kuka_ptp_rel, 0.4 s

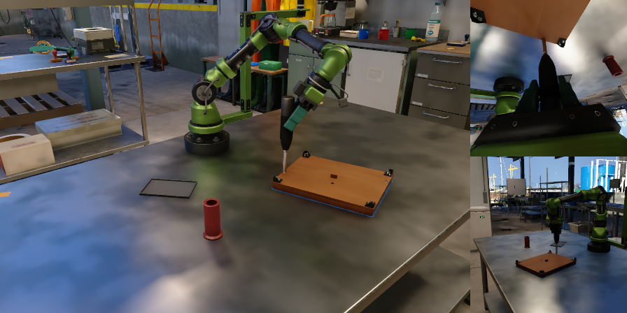R joints -53 46 -63 83 -130 -114 -21, 381 29 187, -36 -41 -83, 75 -66 0, 40. Camera 1079 -730 534, -71 57 -40, 63 78 -2

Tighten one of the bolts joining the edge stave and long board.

PTP_REL {A1 -0.01, A2 -0.32, A3 -0.10, A4 -0.36, A5 0.13, A6 -0.75, A7 0.39}
GRIP(30.1)
